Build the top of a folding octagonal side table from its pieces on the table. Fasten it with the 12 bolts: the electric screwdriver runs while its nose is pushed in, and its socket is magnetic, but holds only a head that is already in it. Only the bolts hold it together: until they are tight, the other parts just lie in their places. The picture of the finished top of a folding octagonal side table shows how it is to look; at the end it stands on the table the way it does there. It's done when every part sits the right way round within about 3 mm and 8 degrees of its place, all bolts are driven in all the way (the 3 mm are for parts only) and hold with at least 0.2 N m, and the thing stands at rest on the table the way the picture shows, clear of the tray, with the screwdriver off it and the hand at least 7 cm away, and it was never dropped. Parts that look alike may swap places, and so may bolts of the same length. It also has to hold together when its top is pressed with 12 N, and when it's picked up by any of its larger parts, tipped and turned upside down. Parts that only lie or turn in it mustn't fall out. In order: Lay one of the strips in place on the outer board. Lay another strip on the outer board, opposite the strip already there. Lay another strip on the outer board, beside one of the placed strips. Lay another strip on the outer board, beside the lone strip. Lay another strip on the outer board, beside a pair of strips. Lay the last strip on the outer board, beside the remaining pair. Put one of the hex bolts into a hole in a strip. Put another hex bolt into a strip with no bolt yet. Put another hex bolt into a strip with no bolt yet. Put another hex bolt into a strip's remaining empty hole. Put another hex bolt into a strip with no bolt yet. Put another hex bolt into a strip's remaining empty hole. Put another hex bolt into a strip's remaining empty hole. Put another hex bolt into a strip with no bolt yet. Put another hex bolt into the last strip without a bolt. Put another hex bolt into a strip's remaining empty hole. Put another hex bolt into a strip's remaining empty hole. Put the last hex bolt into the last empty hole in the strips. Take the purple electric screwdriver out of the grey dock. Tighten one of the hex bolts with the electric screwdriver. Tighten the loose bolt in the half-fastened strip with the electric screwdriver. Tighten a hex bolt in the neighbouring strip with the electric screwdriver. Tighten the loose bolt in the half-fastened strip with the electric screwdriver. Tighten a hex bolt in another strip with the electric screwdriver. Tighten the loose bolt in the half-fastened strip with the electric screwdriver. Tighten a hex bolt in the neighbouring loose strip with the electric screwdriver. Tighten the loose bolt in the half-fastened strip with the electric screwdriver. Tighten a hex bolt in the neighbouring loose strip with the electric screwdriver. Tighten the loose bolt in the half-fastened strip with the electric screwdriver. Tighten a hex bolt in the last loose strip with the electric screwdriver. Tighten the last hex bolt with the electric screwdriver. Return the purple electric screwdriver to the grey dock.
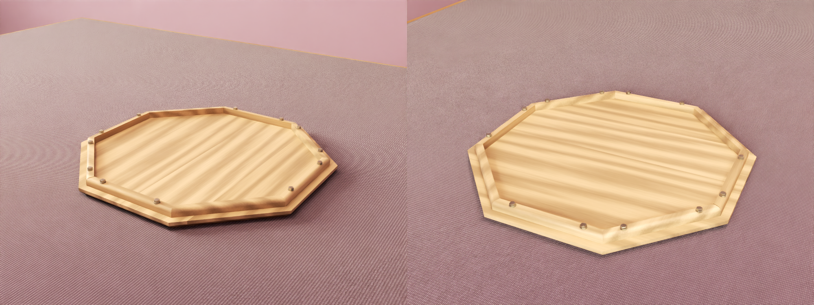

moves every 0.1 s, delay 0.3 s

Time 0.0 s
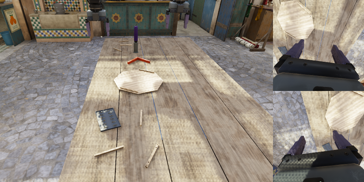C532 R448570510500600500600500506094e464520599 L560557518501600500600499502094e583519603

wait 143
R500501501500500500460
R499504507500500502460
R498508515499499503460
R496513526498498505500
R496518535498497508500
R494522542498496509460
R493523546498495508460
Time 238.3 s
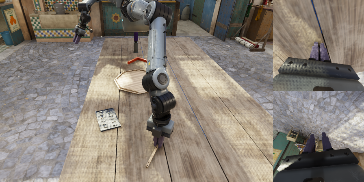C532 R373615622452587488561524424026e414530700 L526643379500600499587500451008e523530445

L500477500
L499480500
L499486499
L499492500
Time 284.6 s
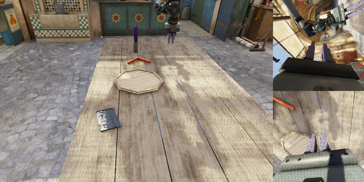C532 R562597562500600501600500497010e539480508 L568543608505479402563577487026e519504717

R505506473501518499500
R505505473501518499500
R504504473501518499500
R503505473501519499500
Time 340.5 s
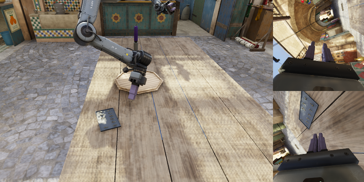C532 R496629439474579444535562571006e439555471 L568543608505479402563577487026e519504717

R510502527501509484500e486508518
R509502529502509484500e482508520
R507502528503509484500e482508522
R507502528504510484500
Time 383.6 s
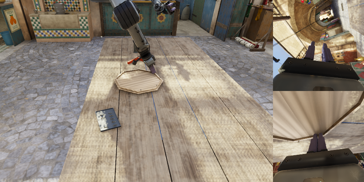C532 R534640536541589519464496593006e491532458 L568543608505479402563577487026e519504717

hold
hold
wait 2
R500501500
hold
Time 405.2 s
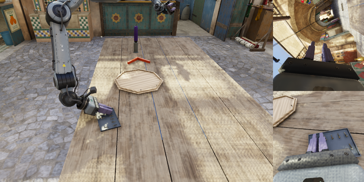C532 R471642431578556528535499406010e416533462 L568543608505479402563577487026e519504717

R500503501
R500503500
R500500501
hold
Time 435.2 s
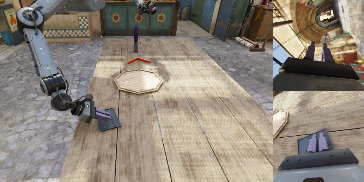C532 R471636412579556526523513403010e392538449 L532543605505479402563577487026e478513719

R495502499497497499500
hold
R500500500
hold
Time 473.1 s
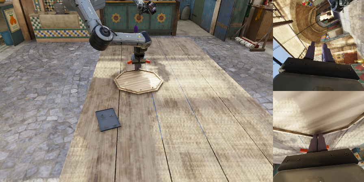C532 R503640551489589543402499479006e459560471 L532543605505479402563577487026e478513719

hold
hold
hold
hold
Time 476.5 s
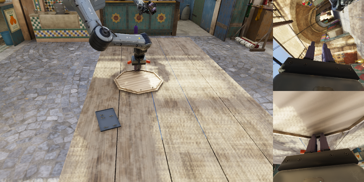C532 R503642551490589544402499480020e458560471 L532543605505479402563577487026e478513719

hold
hold
hold
hold
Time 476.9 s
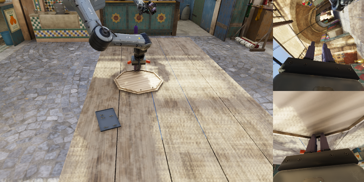C532 R503642551490589544402499480016e458560471 L532543605505479402563577487026e478513719

hold
hold
hold
hold
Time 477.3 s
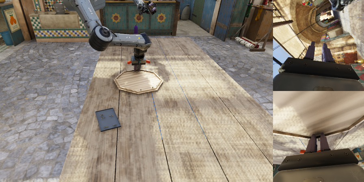C532 R503642551490589544402499480016e458560471 L532543605505479402563577487026e478513719

R500501500
hold
R500501501
hold
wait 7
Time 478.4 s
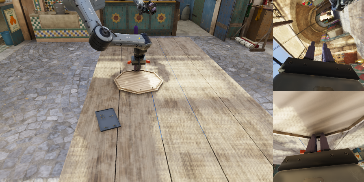C532 R503642551490589544402499480016e458560471 L532543605505479402563577487026e478513719

hold
hold
hold
hold
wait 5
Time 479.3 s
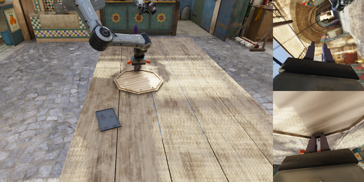C532 R503642551490589544402499480016e458560471 L532543605505479402563577487026e478513719

hold
hold
hold
hold
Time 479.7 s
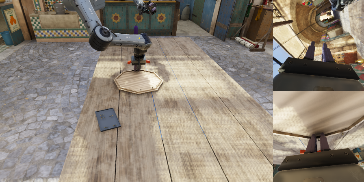C532 R503642551490589544402499480016e458560471 L532543605505479402563577487026e478513719

hold
hold
hold
hold
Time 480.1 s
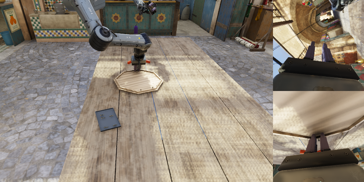C532 R503642551490589544402499480016e458560471 L532543605505479402563577487026e478513719

hold
hold
hold
hold
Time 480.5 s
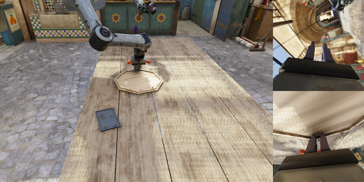C532 R503642551490589544402499480016e458560471 L532543605505479402563577487026e478513719

hold
hold
hold
hold
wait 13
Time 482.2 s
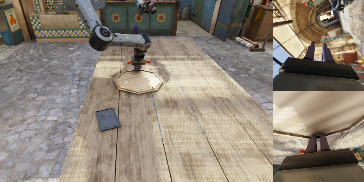C532 R503642551490589544402499480016e458560471 L532543605505479402563577487026e478513719

hold
hold
hold
R500500501
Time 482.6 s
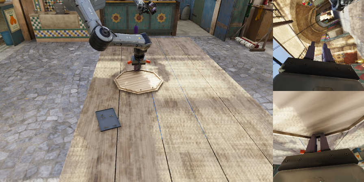C532 R503642551490589544402499479016e458560471 L532543605505479402563577487026e478513719

R500496501
R499490500501500500494
R499484498503499499500
R499481495506498498500
R497481490511497496504
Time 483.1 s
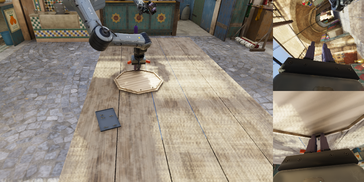C532 R502641551490589544402499480016e458560471 L532543605505479402563577487026e478513719

R497482485514497493500
R498483479513497489500
R499485475512497486500
R499488470510497485500
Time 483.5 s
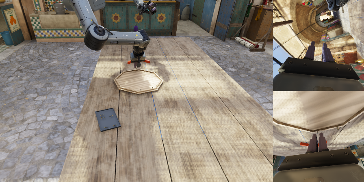C532 R502633548492584554403506476010e454557465 L532543606505479402563577487026e478513719

R497491465508498484500
R496495461505498482500
R495498459503498481500
R495500458501498482500
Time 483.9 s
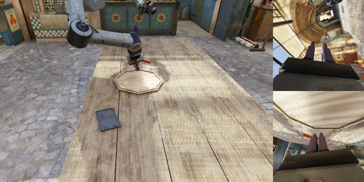C532 R501626536507574567408531475010e439550453 L532543605505479402563577487026e478513719

R493501458499498482500
R492501457497498482500
R491502457495497482500
R490502457494497482500
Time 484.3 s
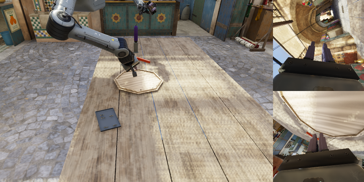C532 R499625518524567570421556473010e424539444 L532543605505479402563577487026e478513719

R488501459493497483500
R487502460492497484500
R487503460491496484500
R487502460490496485500
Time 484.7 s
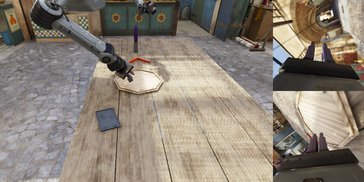C532 R495626499539564566441572464010e414527440 L532543605505479402563577487026e478513719

R487501461490496485500
R486500462489495486500
R486500463489494486500
R487501464489494486500
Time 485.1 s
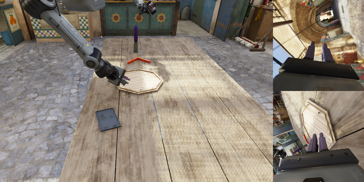C532 R490626481550563560462578450010e410517438 L532543605505479402563577487026e478513719

R487503465488494487500
R486504467488494488500
R486505469488494488500
R486505470487493488500
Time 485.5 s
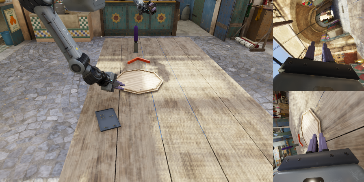C532 R484627464558561554484574434010e409512438 L532543605505479402563577487026e478513719

R487506471487493489500
R487506471487493489500
R487506472487492489500
R487507473487492490500
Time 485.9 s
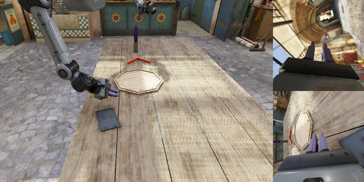C532 R477629450564560548504560420010e408513438 L532543605505479402563577487026e478513719

R487507474487492490500
R487508475487492490500
R487508476487491490500
R487508478487491491500
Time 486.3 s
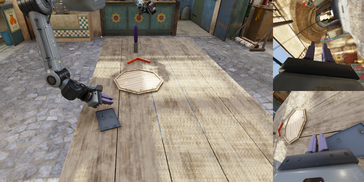C532 R472631437568558545523541412010e407518439 L532543605505479402563577487026e478513719

R488509479487491491500
R489510480488491491500
R491509484490492493500
R494507489492495495500
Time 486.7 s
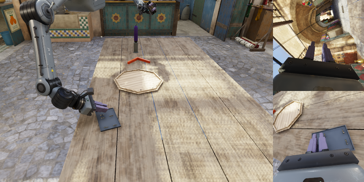C532 R466635426570557543540518410010e405527441 L532543605505479402563577487026e478513719

R496505493495497497500
R497503497
hold
hold
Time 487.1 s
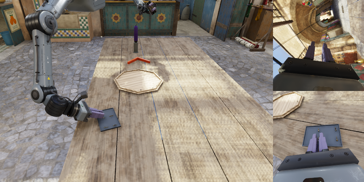C532 R462638420571556542551501414010e404538445 L532543605505479402563577487026e478513719

hold
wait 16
R505501502499501500500
R510501505499502500500
R515501508500503500500
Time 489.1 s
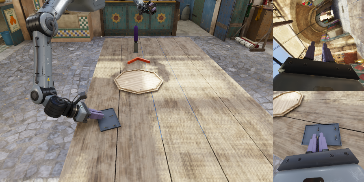C532 R462639420571556542551500414010e404540446 L532543605505479402563577487026e478513719

R519502511501503500500
R519503512500503500500
R516504510500503500500
R510505506500502500500
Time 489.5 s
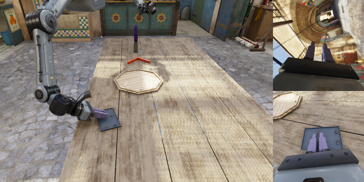C532 R467640422573556540548500412010e405537445 L532543605505479402563577487026e478513719

R504506503
R501505501
R500504500
hold
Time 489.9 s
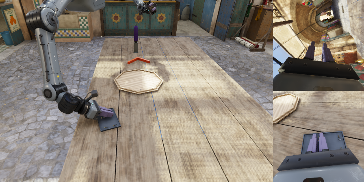C532 R473641426574556537545500411010e407535444 L532543605505479402563577487026e478513719

hold
R499501501500501500490
hold
hold
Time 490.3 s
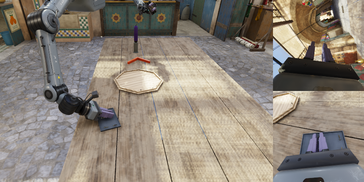C532 R473643426574556537545499411010e407537444 L532543605505479402563577487026e478513719

hold
hold
hold
hold
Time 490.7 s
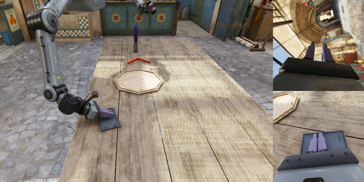C532 R473643426575556537545499410006e407537444 L532543605505479402563577487026e478513719

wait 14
R500500500
R500496500
R503490501500500501500
R509483503499501502500
R519479506499502503500
R528479510498503505500
R536482515497504507500
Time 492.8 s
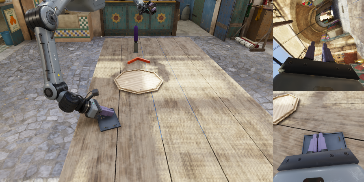C532 R474640427574557536544500410006e407534443 L532543605505479402563577487026e478513719

R541484517497505508500
R543485518497505508500
R543486519496505509500
R543487520496506509500
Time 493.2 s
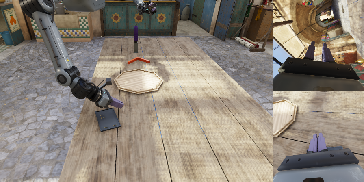C532 R488631432571564530539500408006e409518439 L532543605505479402563577487026e478513719

R542488522497506510500
R541489524497506510500
R540489526497507511500
R538492528497508512500
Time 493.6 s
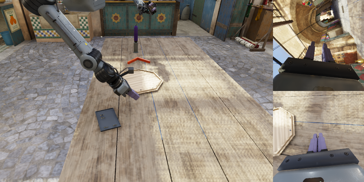C532 R507625440564574520531499405006e411514438 L532543605505479402563577487026e478513719

R535495530497508513500e535527506
R531497532498509514500
R527498534498509515500
R519500537498509516500
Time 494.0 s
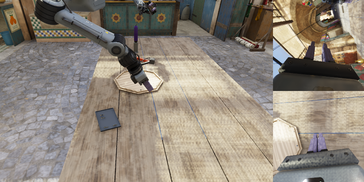C532 R524621452552585510520499402006e419522439 L532543605505479402563577487026e478513719

R510501538498510516500
R501501538499510516500
R493500539500510517500e542507522
R484500539501510517500e539498519
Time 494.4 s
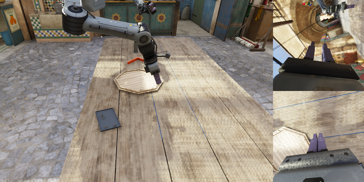C532 R534620467533595502507499400006e439534445 L532543605505479402563577487026e478513719

R475500539501509516500e532490513
R467502538502509516500e526485509
R461504536502510516500e521482506
R458507533502509515500e516485504
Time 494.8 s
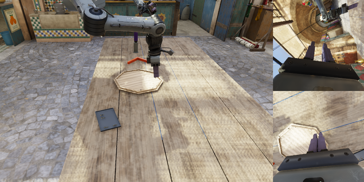C532 R530620484510600498492499400006e457537453 L532543605505479402563577487026e478513719

R455510530503508514500e510489503
R453513528504508513500e506490501
R453514527504508512500e505491501
R452514526504507512500e504493501
